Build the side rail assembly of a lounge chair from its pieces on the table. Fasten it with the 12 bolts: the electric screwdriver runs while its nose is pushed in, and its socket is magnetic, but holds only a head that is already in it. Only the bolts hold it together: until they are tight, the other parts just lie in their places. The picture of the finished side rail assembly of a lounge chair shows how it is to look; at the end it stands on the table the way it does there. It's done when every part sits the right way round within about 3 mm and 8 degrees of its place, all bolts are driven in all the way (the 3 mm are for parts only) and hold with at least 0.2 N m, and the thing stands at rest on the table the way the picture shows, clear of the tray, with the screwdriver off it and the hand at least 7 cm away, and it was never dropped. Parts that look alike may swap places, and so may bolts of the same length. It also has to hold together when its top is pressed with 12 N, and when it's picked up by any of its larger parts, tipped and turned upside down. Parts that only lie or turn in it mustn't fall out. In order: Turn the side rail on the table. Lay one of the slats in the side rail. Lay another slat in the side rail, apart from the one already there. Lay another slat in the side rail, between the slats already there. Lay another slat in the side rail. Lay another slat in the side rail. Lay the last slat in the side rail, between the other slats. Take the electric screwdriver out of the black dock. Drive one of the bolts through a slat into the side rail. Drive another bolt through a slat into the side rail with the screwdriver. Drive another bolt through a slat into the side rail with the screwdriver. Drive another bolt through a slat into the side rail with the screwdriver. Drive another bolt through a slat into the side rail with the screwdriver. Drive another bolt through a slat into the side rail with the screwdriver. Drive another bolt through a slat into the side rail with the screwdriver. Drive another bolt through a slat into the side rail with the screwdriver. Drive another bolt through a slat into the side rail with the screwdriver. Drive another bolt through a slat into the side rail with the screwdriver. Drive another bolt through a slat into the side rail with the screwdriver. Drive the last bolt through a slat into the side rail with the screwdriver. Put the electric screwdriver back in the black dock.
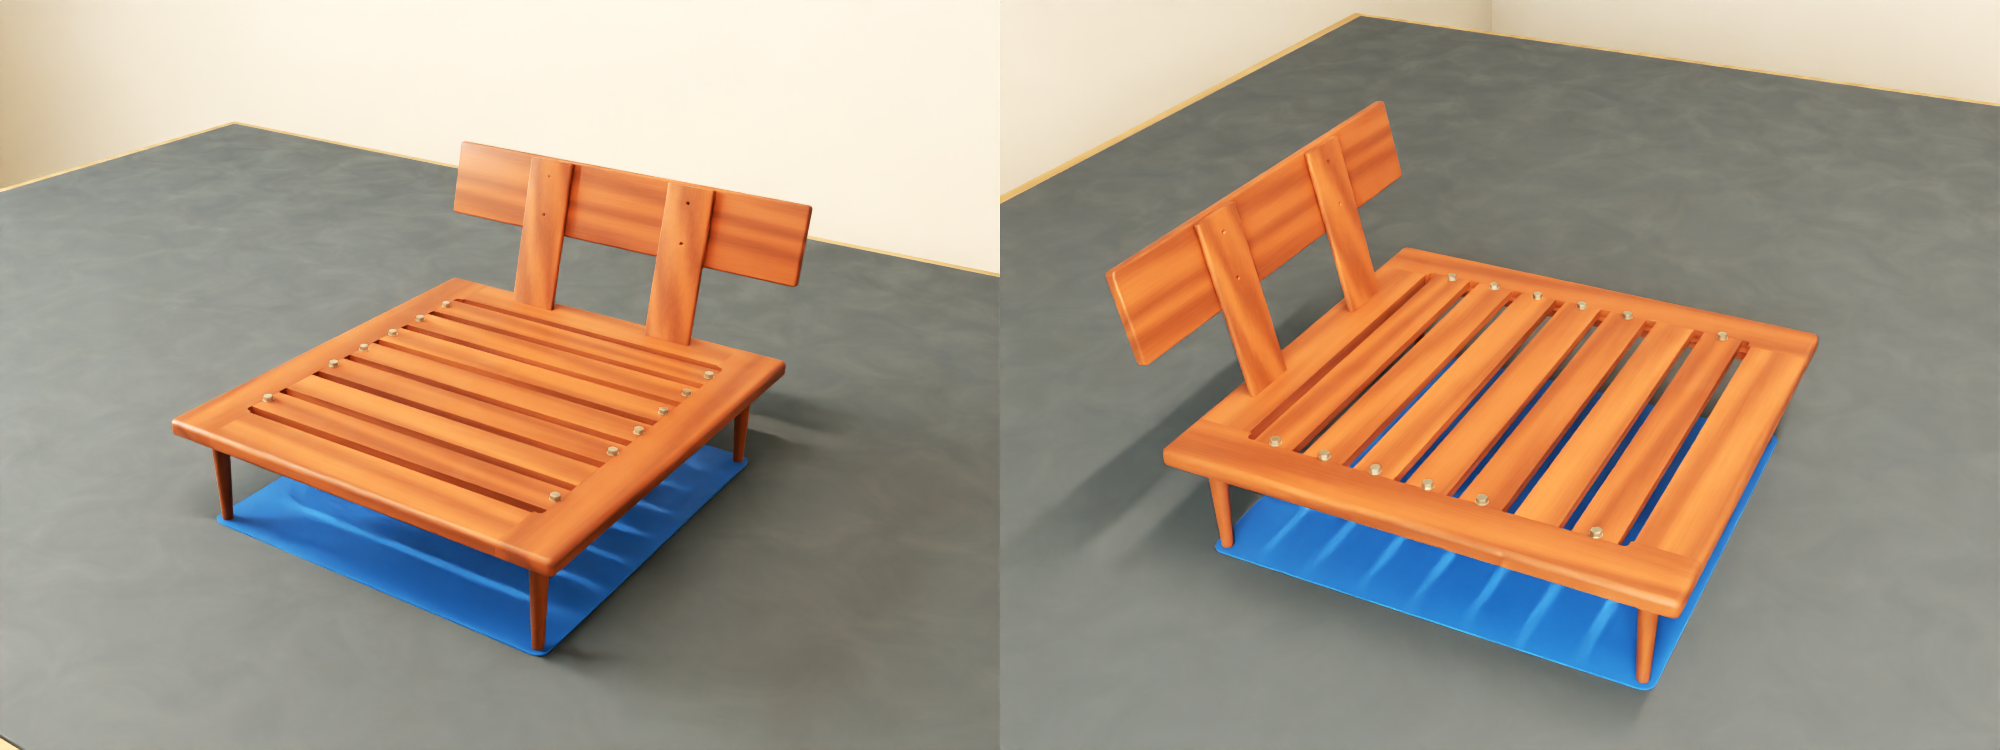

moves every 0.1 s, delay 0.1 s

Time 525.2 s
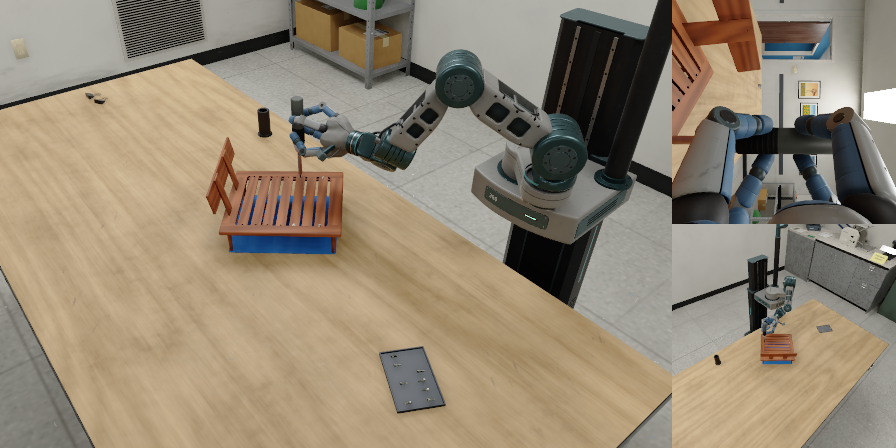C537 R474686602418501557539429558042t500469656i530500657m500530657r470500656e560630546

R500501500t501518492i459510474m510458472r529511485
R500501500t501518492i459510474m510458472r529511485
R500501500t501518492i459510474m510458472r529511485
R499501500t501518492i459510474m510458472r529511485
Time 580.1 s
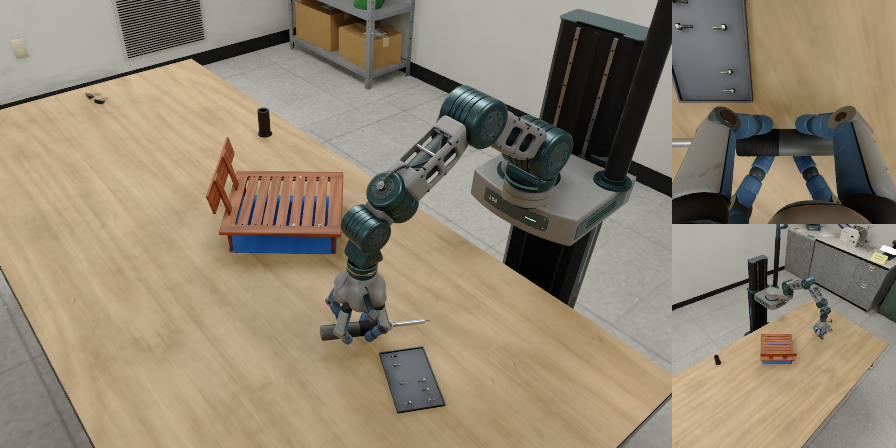C537 R506733471493600500418494556042t500469657i532500656m500530656r469500656e560631506

R483468538501505521500i462499478m498461475r540498475
R481468540501505522500i462499478m498461475r540498475
R480468540501505523500i462498478m498461476r540498475
R479468540501506523500i462498478m498461476r540498475
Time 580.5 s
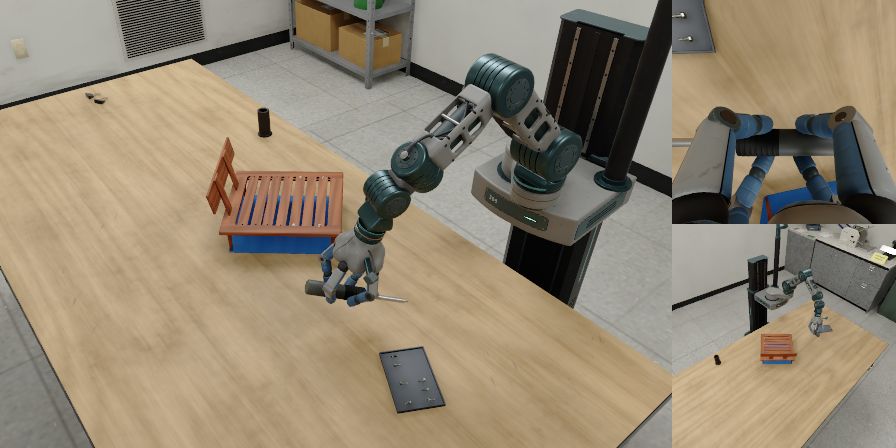C537 R497718489460592502429468562042t500469656i532500656m500530656r470500656e574616514

R481467540501506523500i462498478m498461476r540498475
R480467540502505522500i462498478m498461476r540498475
R479467539502505522500t500527486i462498478m498461476r540498475
R478468540501506523500i462498478m498461476r540498475
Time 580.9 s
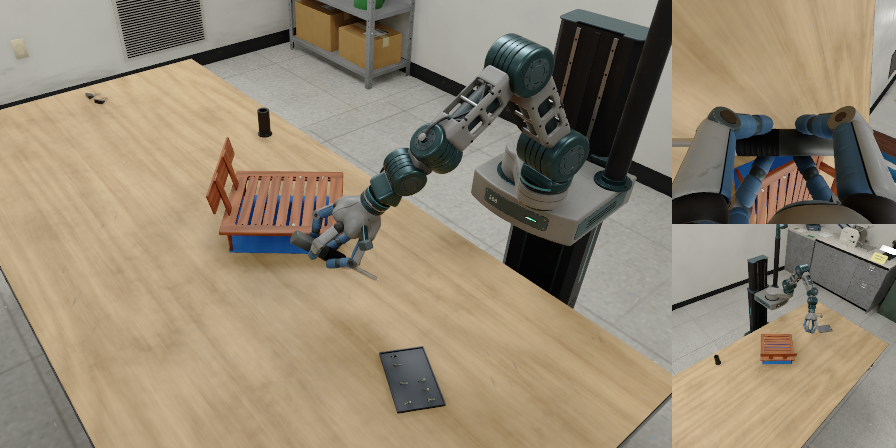C537 R487704506433574508448446566042t500469656i532500656m500530656r470500656e582611520

R480468540500506523500t500527487i462498478m498461476r540498475
R480470541501505523500i462498478m498461476r540498475
R480470540501505522500i462498478m498461476r540498475
R481471540501505522500i462498478m498461476r540498475
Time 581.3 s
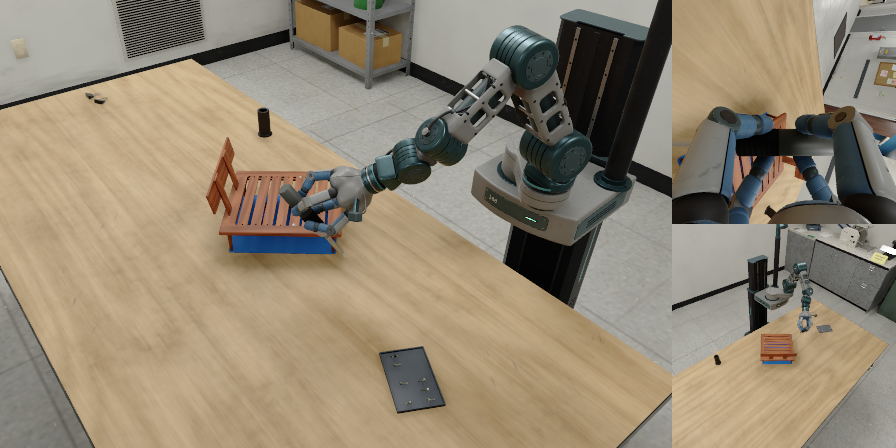C537 R479692521415552513470434568042t500469656i532500656m500530656r470500656e584609523

R481470539500505523500i462498478m498461476r540498475
R479472539500506523500i462498478m498461476r540498475
R478478538501506522500i463498478m498461476r540498475e478520502
R479490534501505521500i463498478m498461476r540498475
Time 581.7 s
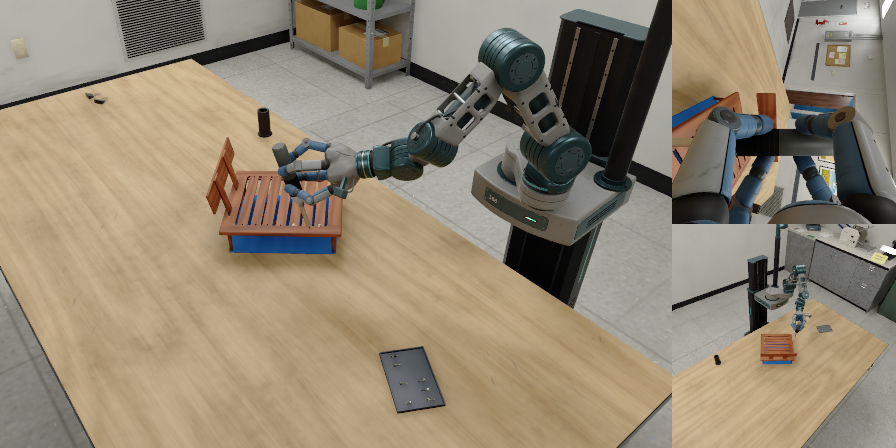C537 R469679539404518521502428569042t500469656i531500656m500530656r470500656e577614526

R484501528501504518500i463498478m498461476r540498475
R490512518500502512500i463498479m498461476r540498475
R495518509500501506500i463498479m498461476r540498475
R498516503i463498479m498461476r540498475
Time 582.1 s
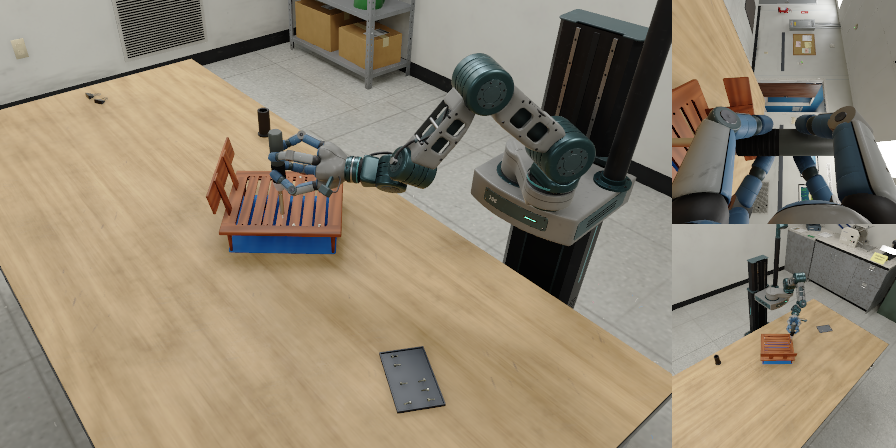C537 R464682548403501525517429569042t500469656i531500656m500530656r470500656e566627526

R498511500i463498479m498461476r540498475
R499505500i463498479m498461476r540498475
Ri463498479m498461476r540498475
Ri463498479m498461476r540498475
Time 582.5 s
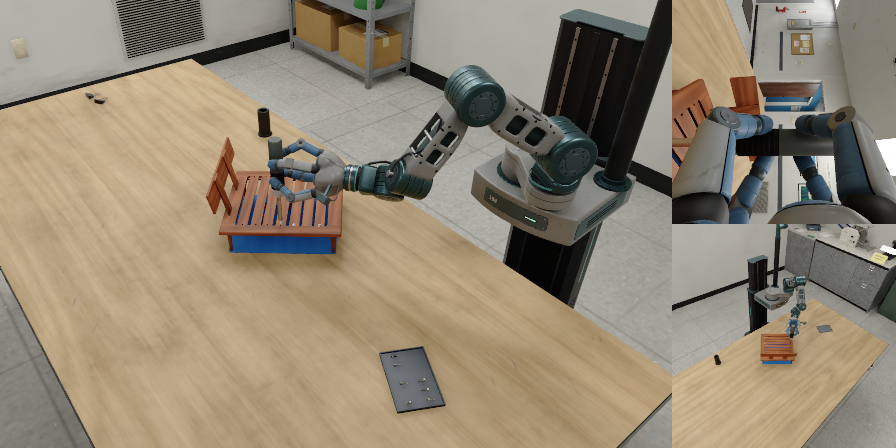C537 R464685548403500525518429569042t500469656i531500656m500530656r470500656e564630525

Ri463498479m497461476r540498475
Ri463498479m497461476r540498475
Ri463498479m497461476r540498475
Ri463498479m497461476r540498475
Ri463498479m497461476r540498475
Ri463498479m497461476r540498475
Ri463498479m497461476r540498475
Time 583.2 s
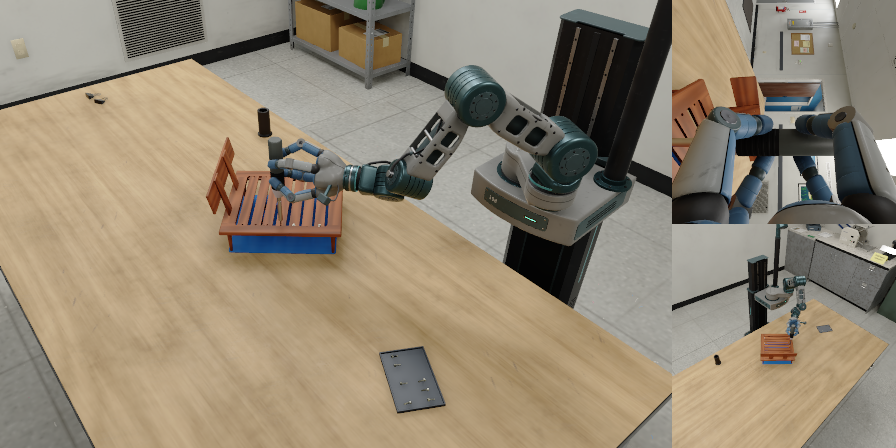C537 R464685548403500525517429569042t500469656i531500656m500530656r470500656e564630525

Ri463498479m497461476r540498475
Ri463498479m497461476r540498475
Ri463498479m497461476r540498475
Ri463498479m497461476r540498475
Ri463498479m497462476r540498475
Ri463498479m497462476r540498474
Ri463497479m497462476r540497474
Ri463497479m497462476r540497474
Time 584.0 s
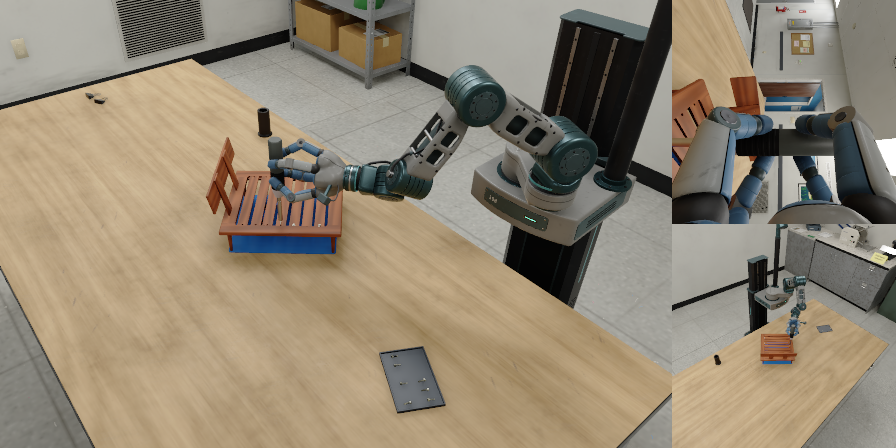C537 R464685548403500525517429569042t500469656i531500656m500530656r470500656e564630525

Ri463497479m497462477r540497475
Ri463497479m497462477r540497475
Ri463497479m497462477r540497475
Ri463497479m497462477r540497475
Ri463497479m497462476r540497474
Ri463497479m497462476r540497474
Ri463497479m497462477r540497475
Ri463497479m497462477r540497475
Ri463497479m497462476r540497474
Ri464497479m497462476r540497474
Ri464497479m497462476r540497474
Ri464497479m497462476r540497474
Ri464497479m497462476r540497474
R501500501i464497479m497462476r540497474
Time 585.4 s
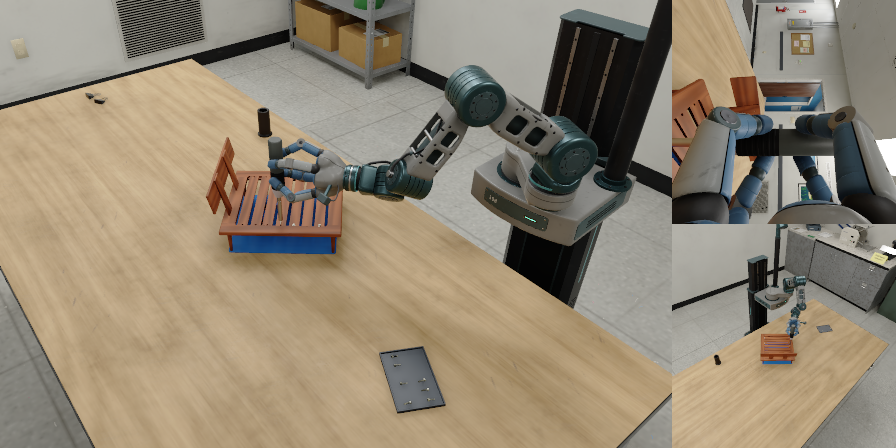C537 R464685548403500525517429569042t500469656i532500656m500530656r470500656e564630525

R501501502i464497479m497462476r540497474
R500501502i464497479m497462476r540497474
R500501501i464497479m497462476r540497474
R500501500500500501500i464497479m497462476r540497474
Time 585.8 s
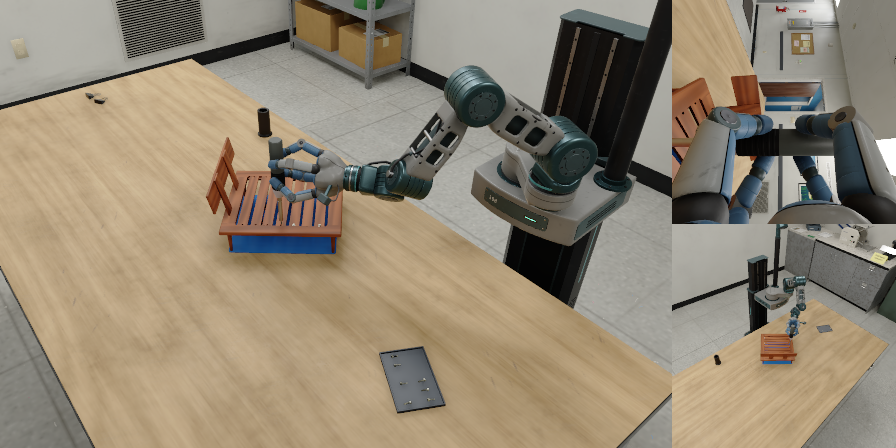C537 R464686549403500525517429569042t500469656i532500656m500530656r470500656e564630525

R500501500i464497479m497462477r540497474
R499501500i464497479m497462477r540497474
Ri464497479m497462477r540497474
R500500500i464497479m497462477r540497474
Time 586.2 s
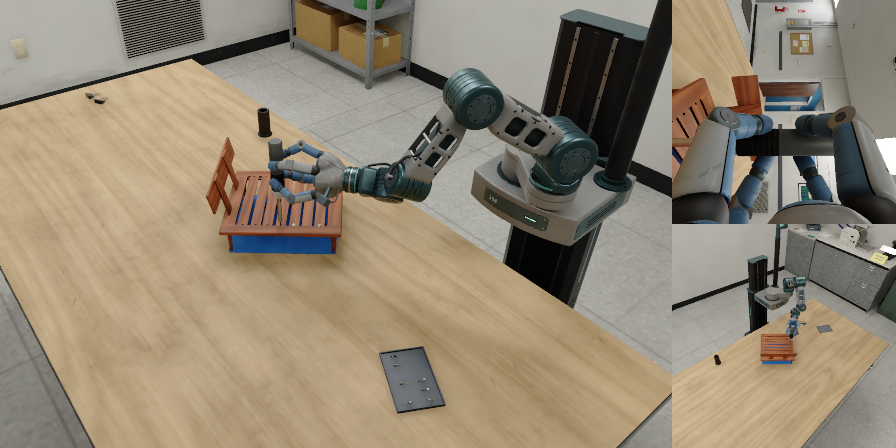C537 R464687549403500525518430569042t500469656i532500656m500530656r470500656e564631525

R500501500i464497479m497462477r540497474
Ri464497479m497462477r540497474
Ri464497479m497462477r540497474
R501500501i464497479m497462477r540497474
R501501501i464497479m497462477r540497474
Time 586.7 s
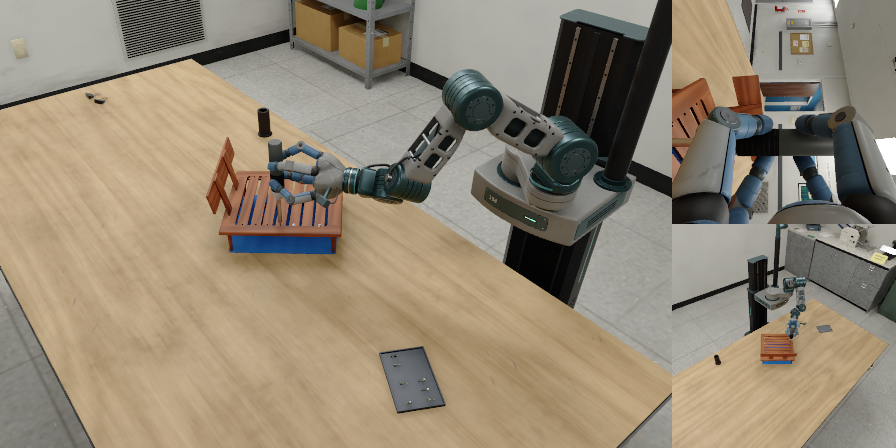C537 R463687549403500525518430569042t500469656i532500656m500530656r470500656e563632525

R501502500i464497479m497462477r540497474
Ri464497479m497462477r540497474
R501501500i464497479m496462477r540497474
R501501501i464497479m496462477r540497474
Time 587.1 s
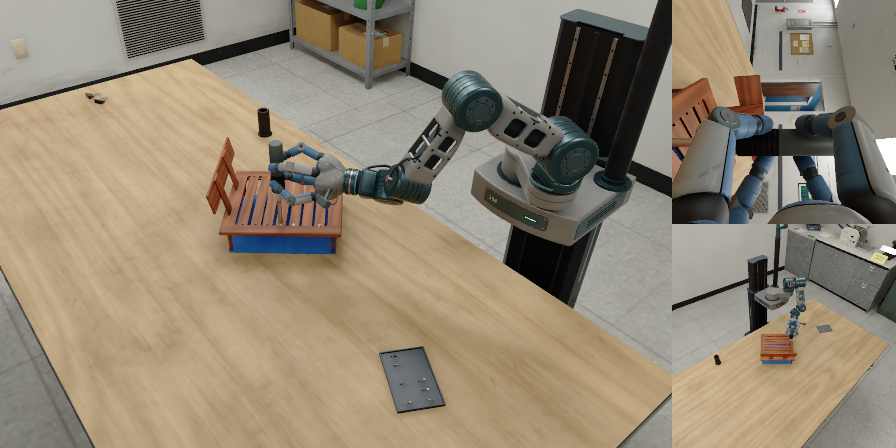C537 R464688549403500525518429569042t500469656i532500656m500530656r470500656e563633525

R500501501i464497479m496462477r540497474
R498500501i464497479m496462477r540497474
R498500500i464497479m496462477r540497474
R500500498i464497479m496462477r540497474
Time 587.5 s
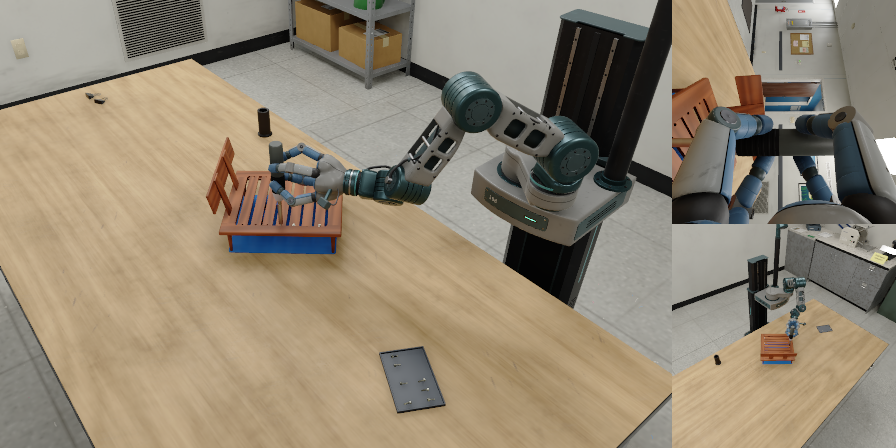C537 R464688549403500525518430569042t500469656i532500656m500530656r470500656e563633525

R501500499i464497479m496463477r540497474
R501500501i464496479m496463477r540497474
R499501501i464496479m496463477r540497474
R498501499i464496479m496463477r540497474
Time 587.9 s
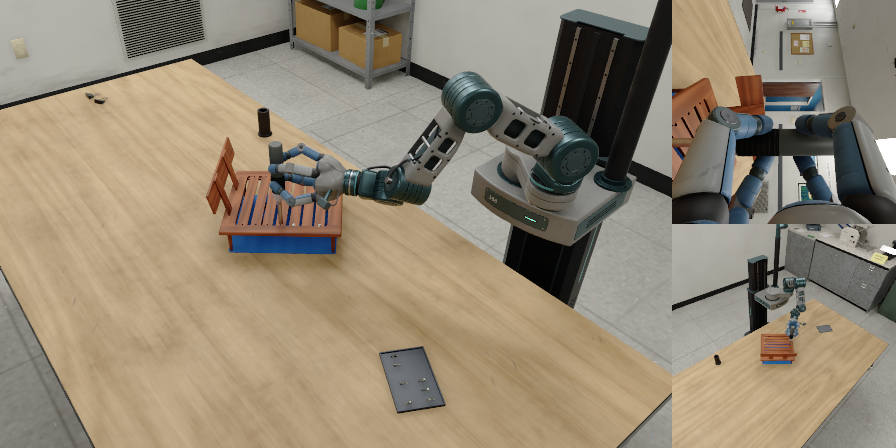C537 R464688549403500525518429569042t500469656i532500656m500530656r470500656e563633525

R499501499i464496479m496463477r540497474
R500500500i464496479m496463477r540497474
Ri464496480m496463478r540497475
Ri464496480m496463478r540496475
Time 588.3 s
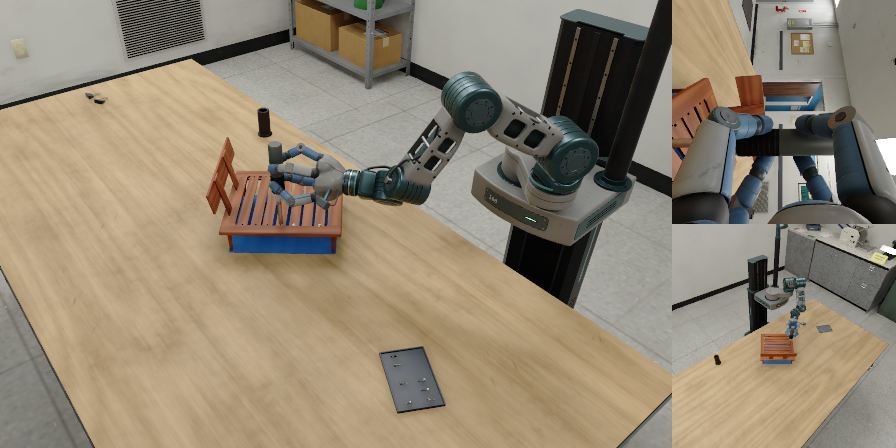C537 R464688549403500525518429569042t500469656i532500656m500530656r470500656e563633525

Rt499526488i464496480m496463478r540496475
Ri464496479m496463477r540496474
Ri464496479m496463477r540496474
Ri464496480m496463478r540496475
Ri464496480m496463478r540496475
Ri464496480m496463478r540496475
Ri464496480m496463478r540496475
Ri464496480m496463478r540496475
Ri464496480m496463478r540496475
Ri464496480m496463478r540496475
Ri464496480m496463478r540496475
Ri464496480m496463478r540496475
Rt499526488i464496480m496463478r540496475
Rt499526488i464496480m496463478r540496475
Rt499526488i464496480m496463478r540496475
Rt499526488i464496480m496463478r540496475
Rt499526488i464496480m496463478r540496475
Rt499526488i465496480m496463478r540496474
Rt499526488i465496480m496463478r540496474
Rt499526488i465496480m496463478r540496474
Rt499526488i465496480m496463478r540496474
Rt499526488i465496480m496463478r540496474
Rt499526488i465496480m496463478r540496474
Rt499526488i465496480m496463478r540496474
Rt499526488i465496480m496463478r540496474
Rt499526488i465496480m496463478r540496474
Rt499526488i465496480m496463478r540496474
Rt499526488i465496480m496463478r540496474
Rt499526488i465496480m496463478r540496474
Rt499526488i465496480m496463478r540496474
Rt499526488i465496480m496463478r540496474
R500502500t499526488i465496480m496463478r540496474
R500503501t499526488i465495480m496463478r540496474
R500503501t499526488i465495480m496463478r540496474
R500503501t499526488i465495480m496463478r540496474
R500504500t499526488i465495480m496463478r540496474
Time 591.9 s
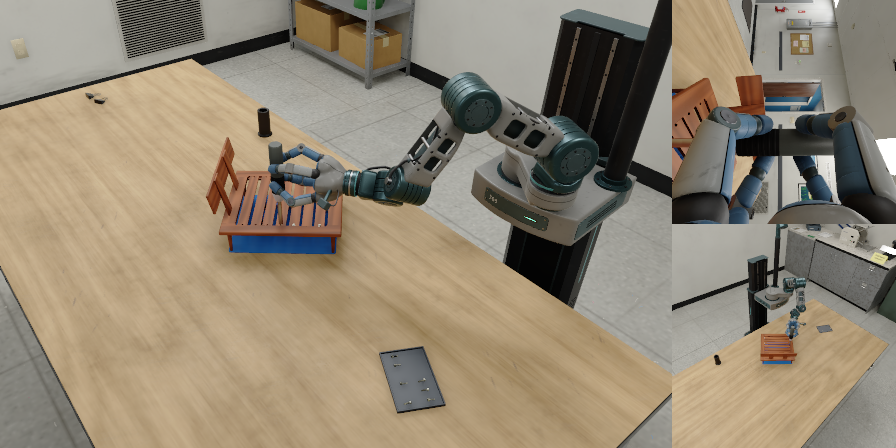C537 R464689549403499525518429569042t500469656i532500656m500530656r470500656e563633525

Rt499526488i465495480m496463478r540496474
Rt499526488i465495480m496463478r540496474
R500504501t499526488i465495480m496464478r540496474
Rt499526488i465495480m496464478r540496474
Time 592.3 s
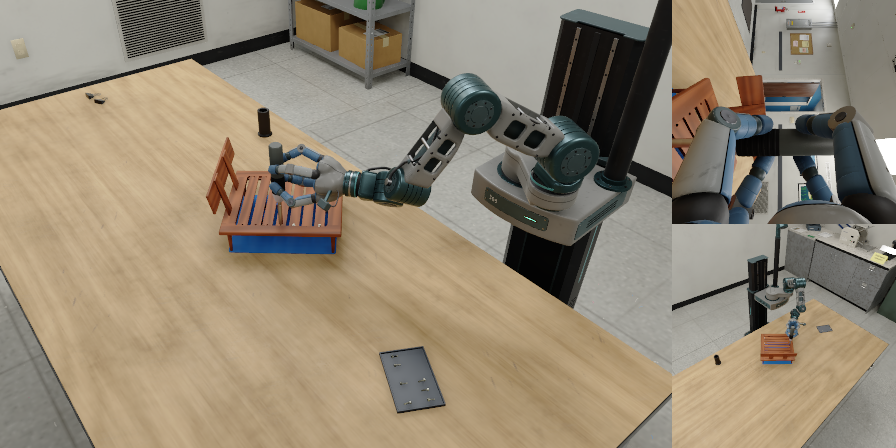C537 R464689549403499525518429568042t500469656i532500656m500530656r470500656e563634525

R499504501t499526488i465495480m496464478r540496474
Rt499526488i465495480m496464478r540496474
Rt499526488i465495480m496464478r540496474
R500504500t499526488i465495480m495464478r540495474
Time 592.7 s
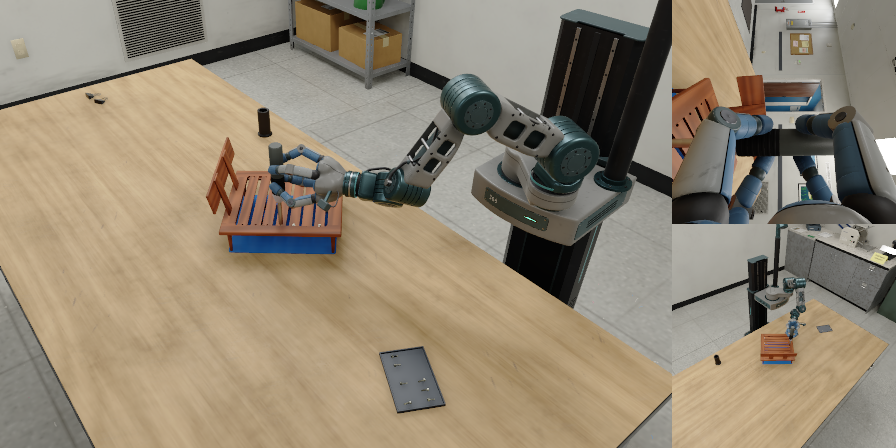C537 R464689549403499525518429568042t500469656i532500656m500530656r470500656e562634525

Rt499526488i465495480m495464478r540495474
R500504501t499526488i465495480m495464478r540495474
Rt499526488i465495480m495464478r540495474
R500504501t499526488i465495480m495464478r540495474
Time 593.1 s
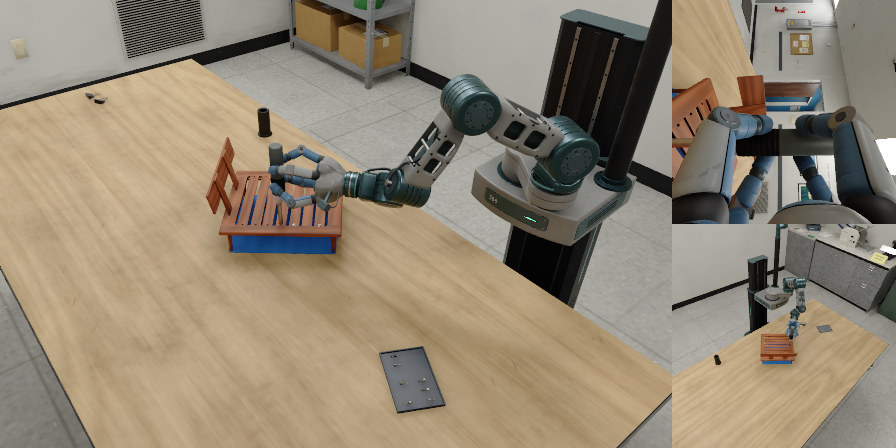C537 R464690549403499525518429568042t500469656i532500656m500530656r470500656e562634525

Rt499526488i465495480m495464478r540495474
R499504501t499526488i465495480m495464478r540495474
Rt499526488i465495480m495464478r540495474
Rt499526488i465495480m495464478r540495474
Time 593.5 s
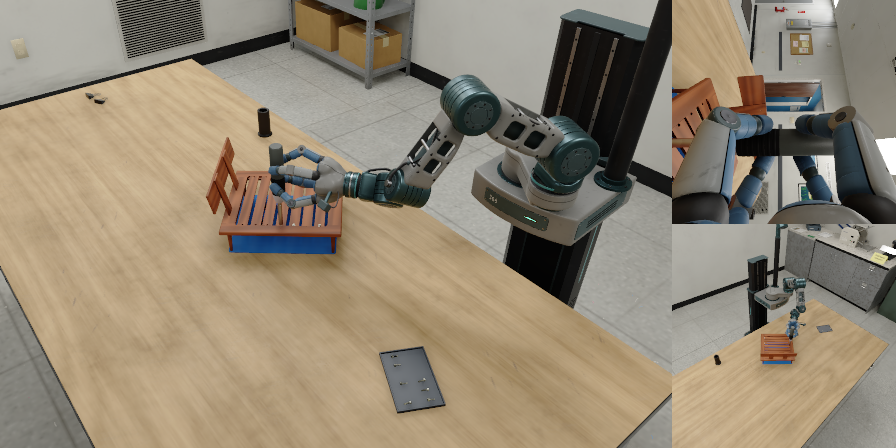C537 R464690549403499525518429569042t500469656i532500656m500530656r470500656e562635525

R500504500t499526488i465495480m495464478r540495474
Rt499526488i465495480m495464478r540495474
Rt499526488i465495480m495464478r540495474
R499504501t499526488i465495480m495464478r540495474
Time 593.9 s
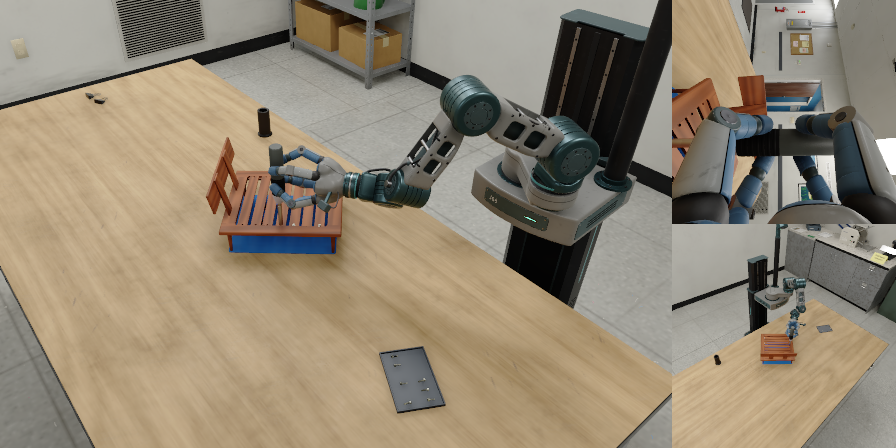C537 R464690548403499525518429568042t500469656i532500656m500530656r470500656e562635525

Rt499526488i465495480m495464478r540495474
Rt499526488i465495480m495464478r540495474
Rt499526488i465495480m495464478r540495474
R500504501t499526488i465495480m495464478r540495474
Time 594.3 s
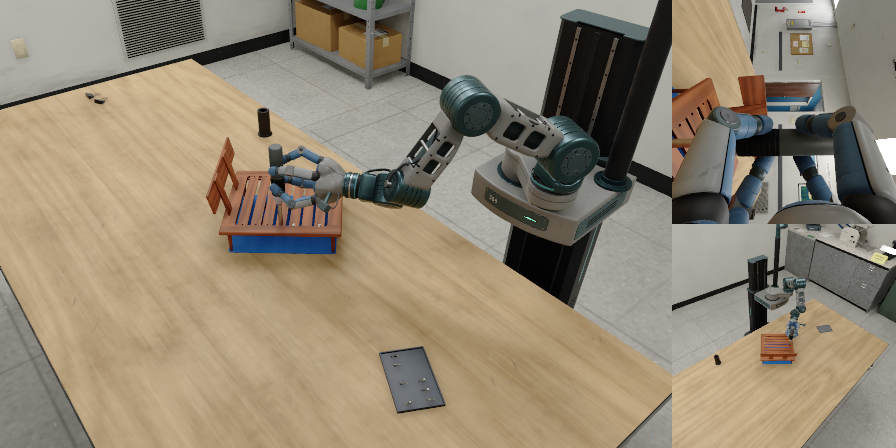C537 R464690549403499525518429568042t500469656i532500656m500530656r470500656e562635525

Rt499526488i465495480m495464478r540495474
Rt499526488i465495480m495464478r540495474
Rt499526488i465495480m495464478r540495474
Rt499526488i465495480m495464478r540495474
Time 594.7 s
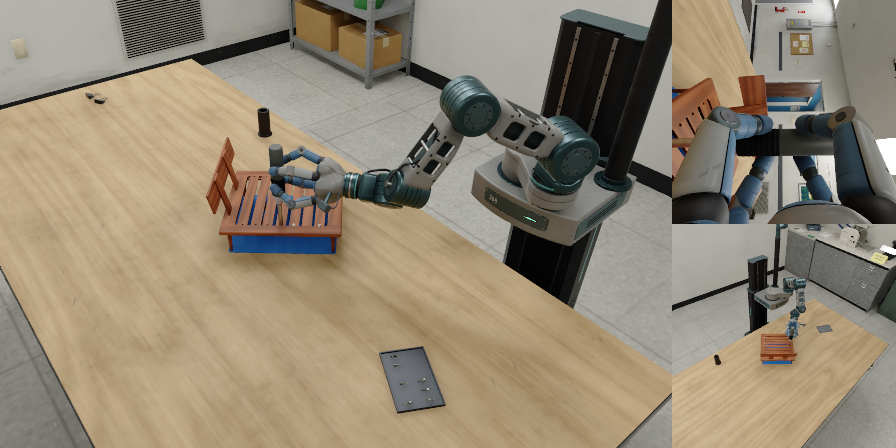C537 R464690549403499525518429569042t500469656i532500656m500530656r470500656e562635525

R500504500t499526488i465495480m495464478r540495474
Rt499526488i465495480m495464478r540495474
R499504501t499526488i465495480m495464478r540495474
R499504501t499526488i465495480m495464478r540495474
